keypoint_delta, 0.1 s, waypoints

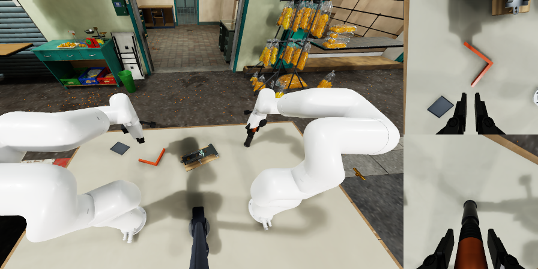R 335 645 594, 2 100 -1, 89 -1 45, 56. L -354 606 490, 0 100 0, 35 0 -94, 13. Camera 805, 0 76 65, 100 0 0

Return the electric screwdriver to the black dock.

R501500499501500503493502499 L501500500499500500499500500
